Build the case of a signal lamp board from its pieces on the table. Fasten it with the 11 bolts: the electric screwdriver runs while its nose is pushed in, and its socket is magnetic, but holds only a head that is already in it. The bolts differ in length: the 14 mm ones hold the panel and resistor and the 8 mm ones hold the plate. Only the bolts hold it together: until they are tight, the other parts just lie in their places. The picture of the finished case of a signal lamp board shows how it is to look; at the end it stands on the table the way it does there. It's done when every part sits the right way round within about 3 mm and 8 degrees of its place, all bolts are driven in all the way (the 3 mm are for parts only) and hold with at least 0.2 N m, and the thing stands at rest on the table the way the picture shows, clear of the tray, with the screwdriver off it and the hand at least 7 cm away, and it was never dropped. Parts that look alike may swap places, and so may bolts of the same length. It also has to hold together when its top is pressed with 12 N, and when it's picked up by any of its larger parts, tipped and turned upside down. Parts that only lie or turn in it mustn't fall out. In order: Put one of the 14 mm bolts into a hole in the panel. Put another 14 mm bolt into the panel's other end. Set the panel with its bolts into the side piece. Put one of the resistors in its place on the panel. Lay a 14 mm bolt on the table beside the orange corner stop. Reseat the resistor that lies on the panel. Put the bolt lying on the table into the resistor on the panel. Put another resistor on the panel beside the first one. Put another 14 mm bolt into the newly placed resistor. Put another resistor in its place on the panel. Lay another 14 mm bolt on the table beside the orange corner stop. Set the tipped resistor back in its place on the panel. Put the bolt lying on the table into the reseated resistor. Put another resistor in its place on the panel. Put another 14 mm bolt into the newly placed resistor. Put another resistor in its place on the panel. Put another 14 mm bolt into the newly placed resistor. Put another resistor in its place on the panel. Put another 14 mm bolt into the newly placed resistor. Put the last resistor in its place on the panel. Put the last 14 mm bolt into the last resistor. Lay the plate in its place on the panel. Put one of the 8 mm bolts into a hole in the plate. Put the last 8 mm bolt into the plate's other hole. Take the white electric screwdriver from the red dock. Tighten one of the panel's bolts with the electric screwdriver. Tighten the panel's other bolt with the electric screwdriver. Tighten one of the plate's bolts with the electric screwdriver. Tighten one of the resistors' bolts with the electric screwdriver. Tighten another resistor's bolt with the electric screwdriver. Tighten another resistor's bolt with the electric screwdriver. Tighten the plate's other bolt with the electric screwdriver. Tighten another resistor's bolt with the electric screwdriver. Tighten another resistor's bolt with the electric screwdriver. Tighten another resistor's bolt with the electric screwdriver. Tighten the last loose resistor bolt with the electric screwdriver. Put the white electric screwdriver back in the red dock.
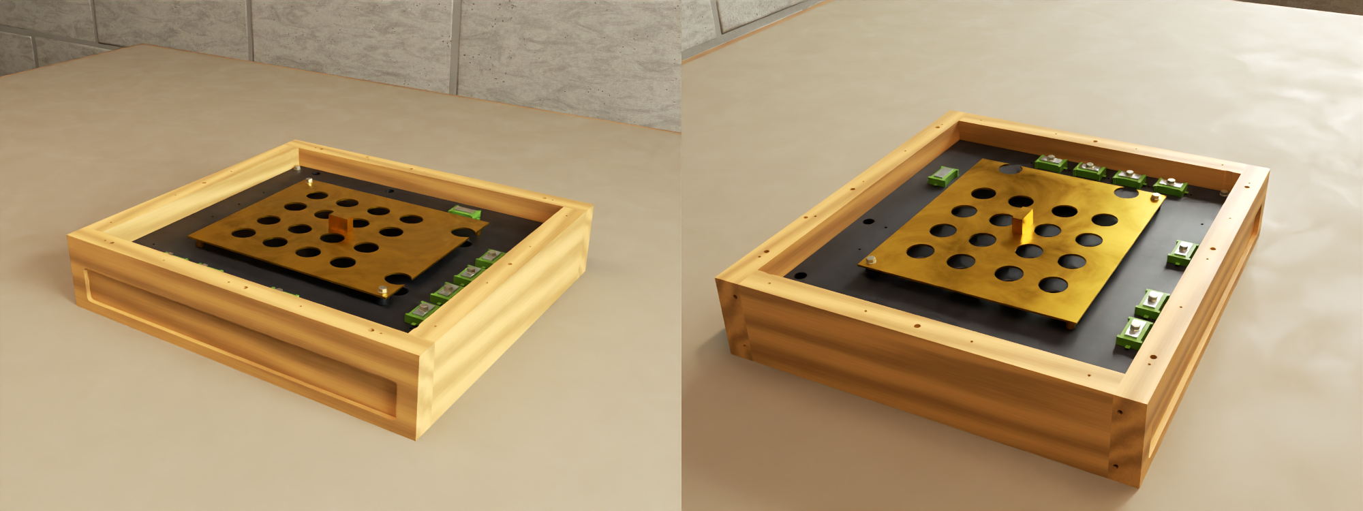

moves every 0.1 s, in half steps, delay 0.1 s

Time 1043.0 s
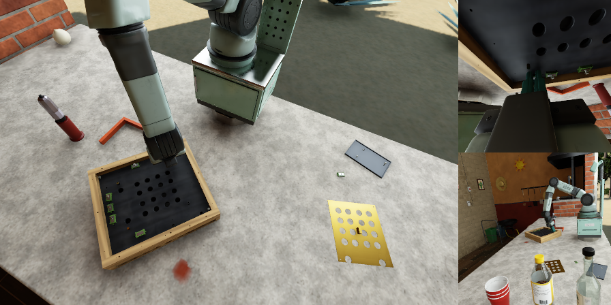C557 R460649339481591538410500456006e463521348

hold
hold
hold
hold
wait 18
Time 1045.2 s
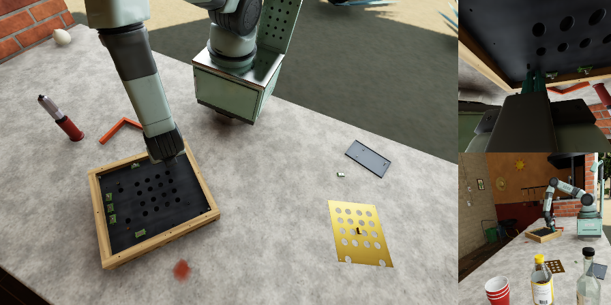C557 R460649339481591538410500456006e463521348

hold
hold
hold
hold
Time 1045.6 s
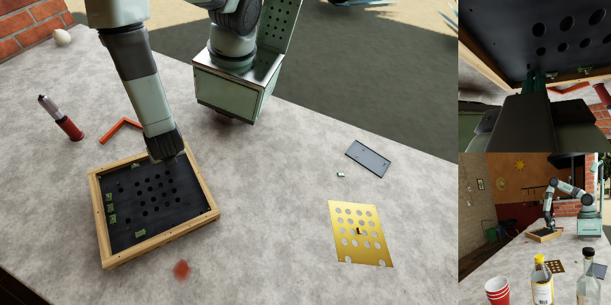C557 R460649339481591538410500456006e463521348

hold
hold
hold
hold
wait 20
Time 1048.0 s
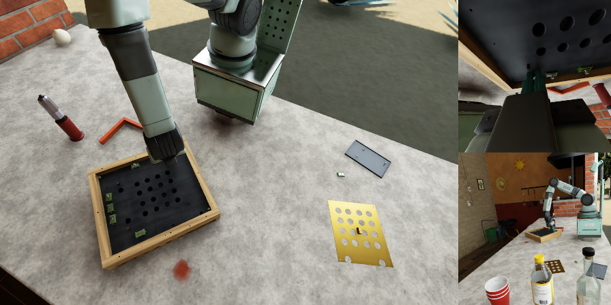C557 R460649339481591538410500456006e463521348

hold
hold
hold
hold
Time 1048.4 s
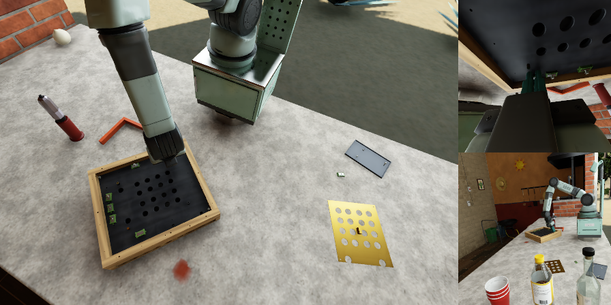C557 R460649339481591538410500456006e463521348

hold
R500500500500500500514
R500500500500500500506
hold
hold
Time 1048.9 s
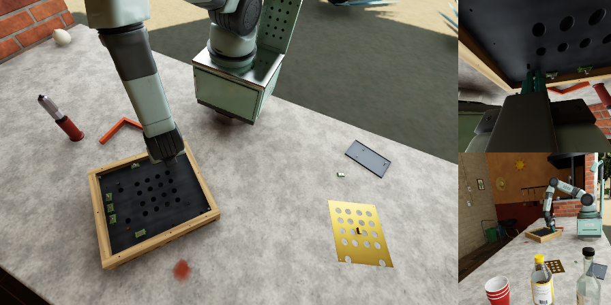C557 R460649339481591538410500456012e463521348

R500496497
R501486496
R506472494
R517458491499500501500
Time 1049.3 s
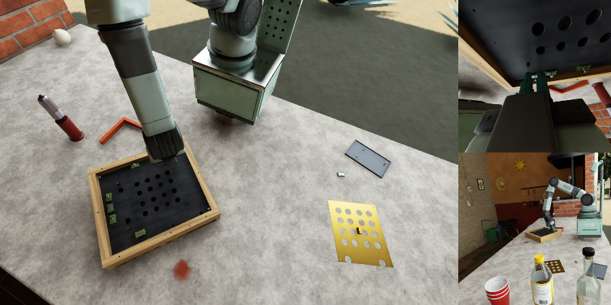C557 R461647338481591538410500456012e463520349

R538456489494502503504
R566464492490504504500e541462504
R589474491487504507505
R600484491485506507500
